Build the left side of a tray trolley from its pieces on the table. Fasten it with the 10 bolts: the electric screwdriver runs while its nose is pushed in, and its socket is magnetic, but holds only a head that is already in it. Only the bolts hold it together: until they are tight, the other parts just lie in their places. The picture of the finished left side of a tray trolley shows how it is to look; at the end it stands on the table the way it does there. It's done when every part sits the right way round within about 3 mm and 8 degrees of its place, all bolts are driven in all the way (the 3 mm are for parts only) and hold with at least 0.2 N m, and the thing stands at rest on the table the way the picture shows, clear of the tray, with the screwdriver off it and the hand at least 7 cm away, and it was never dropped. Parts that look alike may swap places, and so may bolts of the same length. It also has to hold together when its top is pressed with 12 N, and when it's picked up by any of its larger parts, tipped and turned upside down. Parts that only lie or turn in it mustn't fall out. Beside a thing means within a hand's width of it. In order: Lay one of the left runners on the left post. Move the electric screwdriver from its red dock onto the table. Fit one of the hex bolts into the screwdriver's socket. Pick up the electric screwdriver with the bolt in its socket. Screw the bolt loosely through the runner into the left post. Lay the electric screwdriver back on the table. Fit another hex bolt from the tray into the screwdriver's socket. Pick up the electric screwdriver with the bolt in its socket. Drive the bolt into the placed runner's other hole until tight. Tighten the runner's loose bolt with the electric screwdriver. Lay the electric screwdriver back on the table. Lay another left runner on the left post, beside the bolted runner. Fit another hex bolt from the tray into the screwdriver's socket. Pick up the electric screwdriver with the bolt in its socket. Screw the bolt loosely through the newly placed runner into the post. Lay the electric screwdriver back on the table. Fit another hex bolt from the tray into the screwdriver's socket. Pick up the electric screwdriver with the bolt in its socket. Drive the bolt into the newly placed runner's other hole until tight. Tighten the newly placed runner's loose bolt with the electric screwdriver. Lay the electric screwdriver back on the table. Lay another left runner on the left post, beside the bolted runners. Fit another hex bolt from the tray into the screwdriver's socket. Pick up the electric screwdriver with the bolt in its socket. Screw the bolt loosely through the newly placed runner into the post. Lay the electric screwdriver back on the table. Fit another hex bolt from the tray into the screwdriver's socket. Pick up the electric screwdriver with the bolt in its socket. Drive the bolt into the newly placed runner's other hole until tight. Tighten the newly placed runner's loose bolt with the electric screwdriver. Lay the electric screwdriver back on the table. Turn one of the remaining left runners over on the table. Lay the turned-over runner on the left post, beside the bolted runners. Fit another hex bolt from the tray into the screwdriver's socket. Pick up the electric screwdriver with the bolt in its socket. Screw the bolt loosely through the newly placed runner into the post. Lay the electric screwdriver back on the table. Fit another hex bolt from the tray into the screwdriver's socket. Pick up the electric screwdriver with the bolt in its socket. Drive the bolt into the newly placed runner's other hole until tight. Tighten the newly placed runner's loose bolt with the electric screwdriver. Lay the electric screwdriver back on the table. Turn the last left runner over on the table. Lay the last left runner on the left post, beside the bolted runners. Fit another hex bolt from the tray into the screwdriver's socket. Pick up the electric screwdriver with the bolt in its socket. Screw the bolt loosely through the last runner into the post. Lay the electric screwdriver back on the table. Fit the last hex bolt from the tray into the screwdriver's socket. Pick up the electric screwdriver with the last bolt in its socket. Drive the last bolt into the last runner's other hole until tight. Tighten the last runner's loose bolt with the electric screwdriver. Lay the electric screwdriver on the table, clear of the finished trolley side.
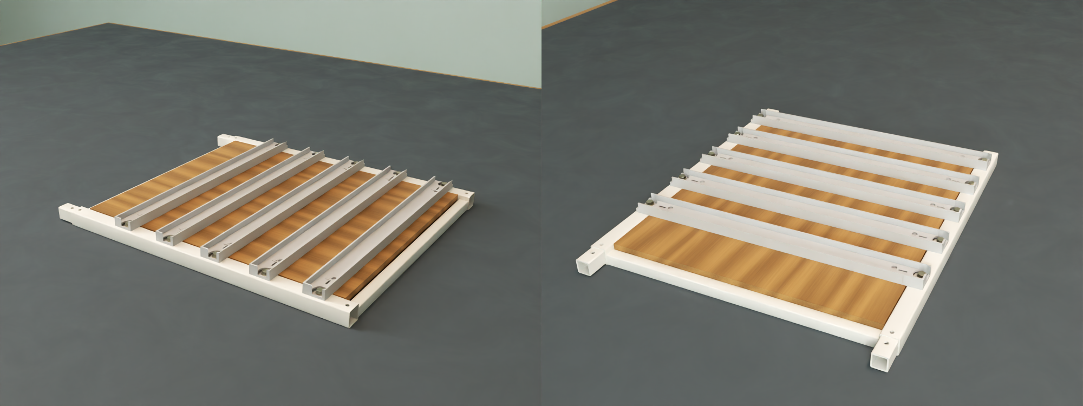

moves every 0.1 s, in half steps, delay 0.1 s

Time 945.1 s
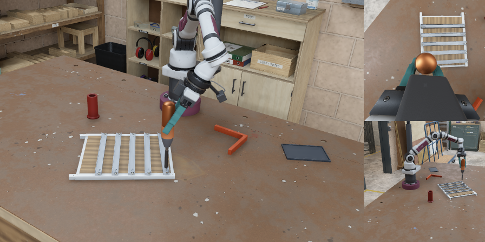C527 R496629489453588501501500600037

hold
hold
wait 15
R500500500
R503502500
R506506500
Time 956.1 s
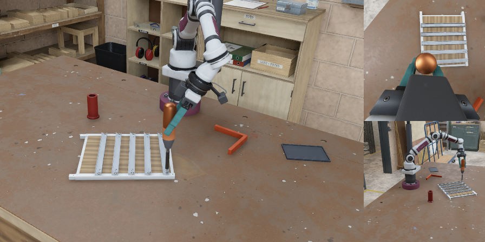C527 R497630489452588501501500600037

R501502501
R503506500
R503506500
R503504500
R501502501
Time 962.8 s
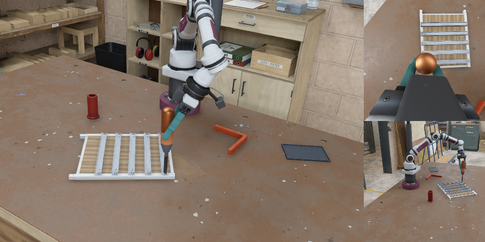C527 R495633489453588501501500600037

hold
hold
R499502499
R500502497
hold
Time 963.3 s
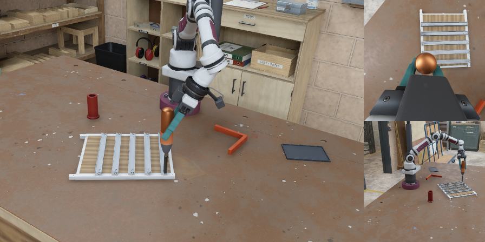C527 R495633489453588501501499600037

R501502499
R503502500
hold
R501500501
R500502503
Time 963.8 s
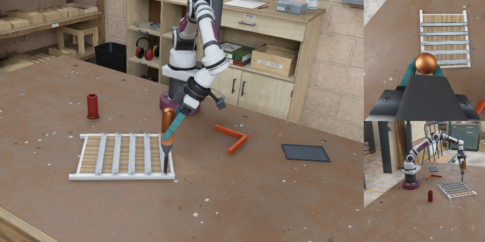C527 R496633489452588501501500600037

R499502504
R497502503
R496502502
R496502502
R496502499
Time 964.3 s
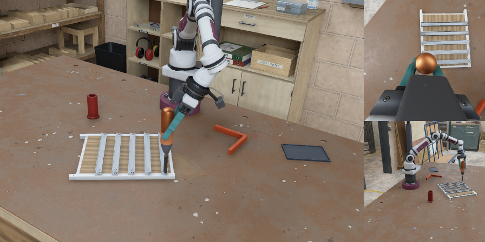C527 R495633489453588500501501600037

hold
hold
R500498500500500500500
hold
hold
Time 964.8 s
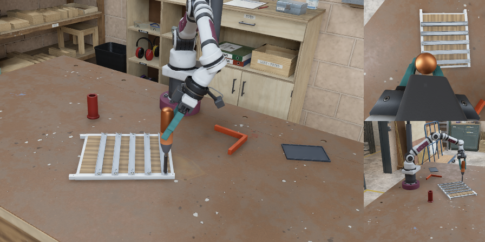C527 R495633489454589501501500600037

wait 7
R501498499
R503498497
hold
R501500499
R500500500
R499500501
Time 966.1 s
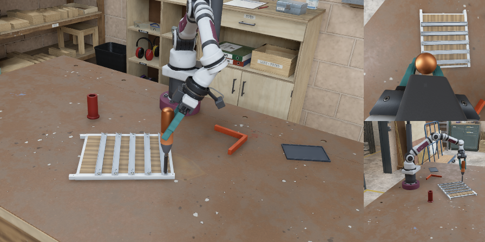C527 R495633489453588501501499600037

R500500503
R503500503
hold
R504500501
hold
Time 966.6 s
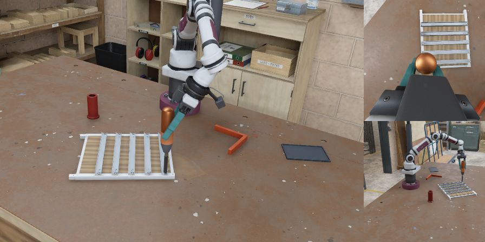C527 R495633489453588500501500600037

R504500498
R503502497
R501502496
R500502497
R499502499
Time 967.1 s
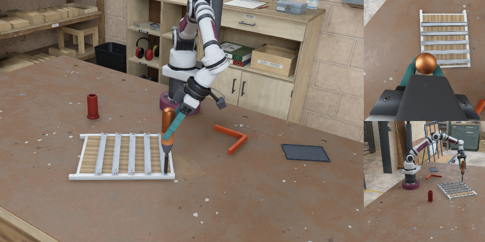C527 R496633489452588501501499600037

R497502500
R496500499
hold
R499502499
hold
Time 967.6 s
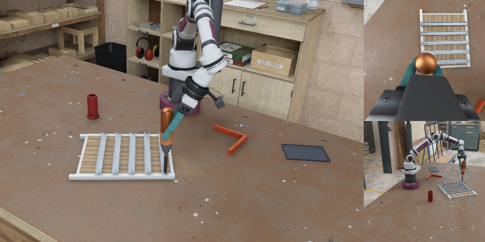C527 R495633489453589501501499600037

hold
R500500500
hold
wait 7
R503500500
hold
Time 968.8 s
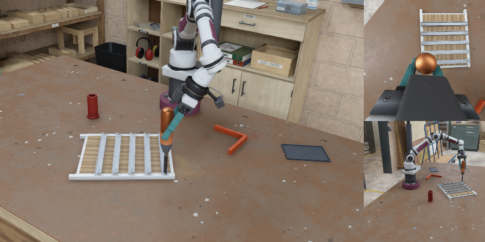C527 R495633489453588501501500600037

R504500501
R506500500
R506500500
hold
hold
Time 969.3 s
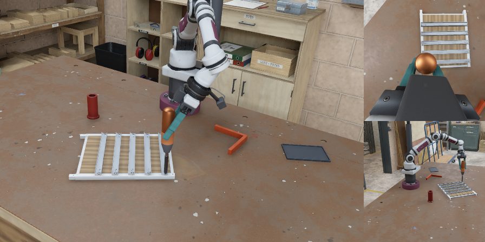C527 R496633489452588501501500600037

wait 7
R501502501
R497504500
R497506500
R497506500
hold
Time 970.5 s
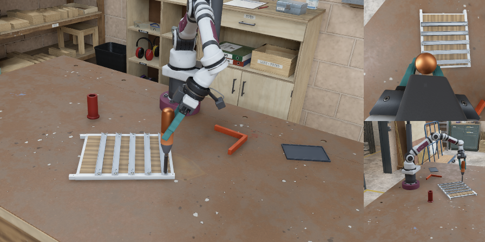C527 R495634489453588501501500600037

R500504500
R500506500
hold
R500506500
R500506500
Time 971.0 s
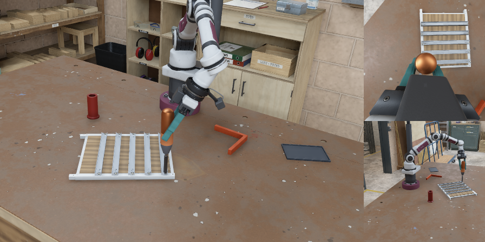C527 R495634489453588501501500600037

R500508500
hold
hold
hold
R500506500
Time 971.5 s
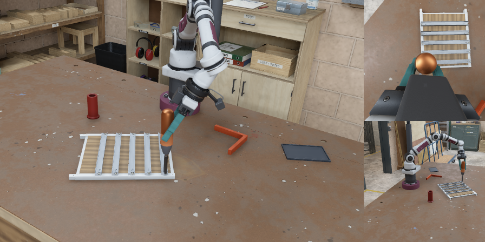C527 R495634489453588501501500600037

hold
R500508500
hold
hold
hold
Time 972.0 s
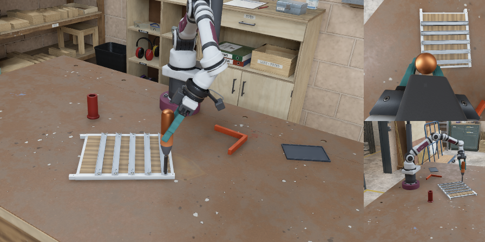C527 R495635489453588501501500600037

hold
R500508500
hold
hold
hold
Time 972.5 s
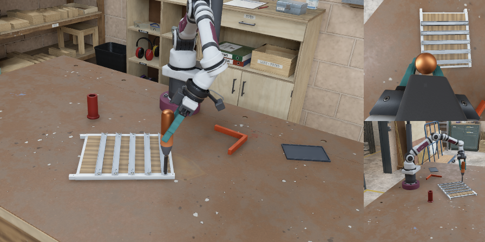C527 R495635489453588501501500600037

hold
hold
hold
hold
R500508500
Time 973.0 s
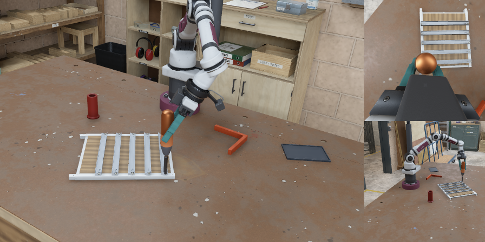C527 R495635489453588501501500600037

hold
hold
hold
hold
hold
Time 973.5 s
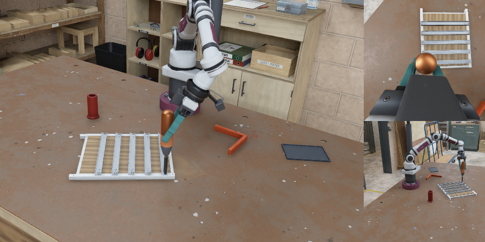C527 R495635489453588501501500600037

hold
hold
hold
hold
hold
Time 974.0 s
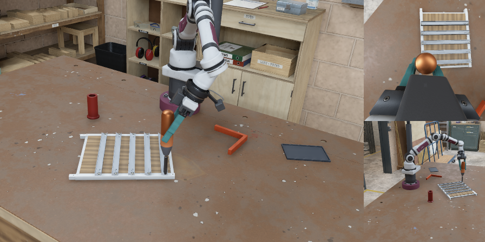C527 R495635489453588501501500600037

hold
hold
hold
hold
hold
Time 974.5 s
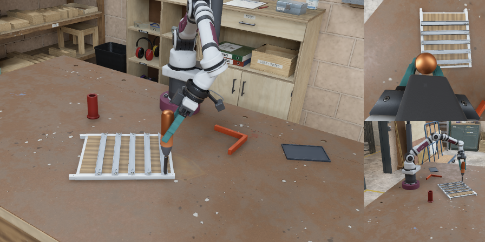C527 R495635489453588501501500600037

hold
R500504500
R500498500
R497492503498500496500
R482496513490500485500
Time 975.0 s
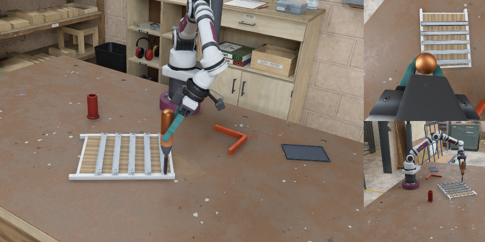C527 R495634489453589500501500600037

R468502525482500475500
R463504531479500472500
R464506530478502474500
R467510527481502474500
R473508524484500479500
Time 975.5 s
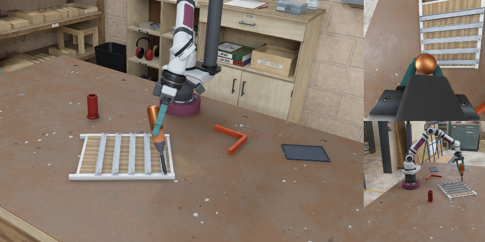C527 R487636496480596480504521598036

R482498516490500490500
hold
R499492501
hold
hold
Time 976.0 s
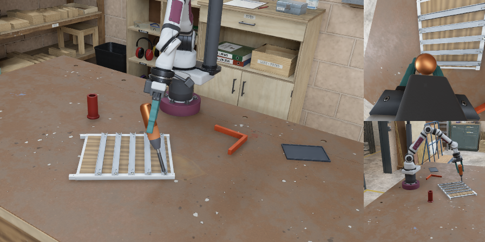C527 R484636498484596476505525597037

hold
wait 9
R500492500
R500484500500502500500
R502478515503506500500
R506476544507512498500
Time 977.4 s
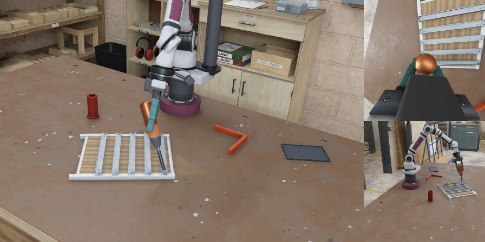C527 R485633499483596477507524597037

R510482572511520500500
R515490593516526501500
R517494606517530502500
R515494610517532502500
R515494610519534504500
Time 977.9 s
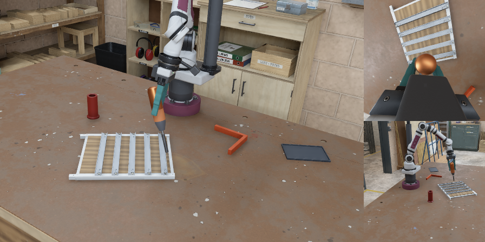C527 R488631523479597492529514595036

R514494611520536505500
R515496613520536508500
R514494611520536508500
R510490586520538511500
R502486545519538512500
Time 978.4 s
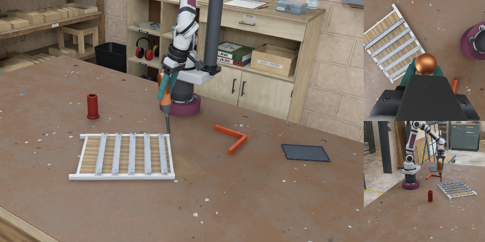C527 R491629551473595516558502581036

R495484506519536512500
R488482475516534512500
R486496474513524512500
R493514493506514508500
R500522506502506504500
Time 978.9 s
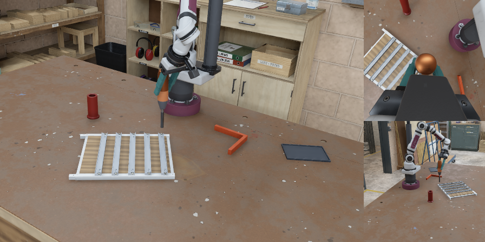C527 R489628549471589536577500564037

R502516504
R501508501
R500502500500502500500
hold
hold
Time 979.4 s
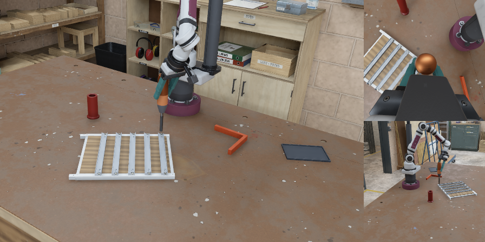C527 R489631550471589536578500562037

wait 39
R500500500
R501504499
R503508500
R503508500
R501508499
R501508499
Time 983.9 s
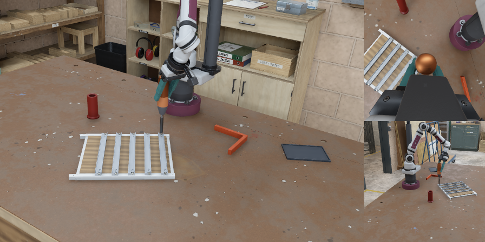C527 R490633550471589536578500562037

R500506500
hold
R499500501
hold
R499500499
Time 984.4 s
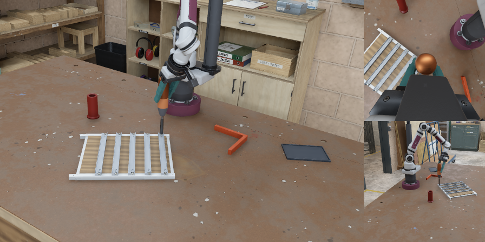C527 R490633550471589536578500562037

hold
R500500497
R501500499
R503500500
R501500501
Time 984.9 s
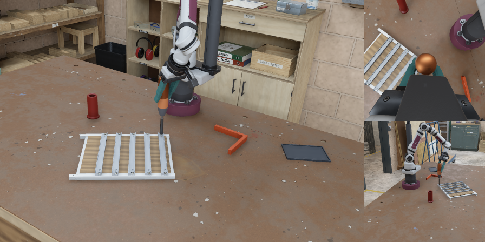C527 R490633550471588536578500562037

R500500503
R499500504
R497500503
hold
R497500500
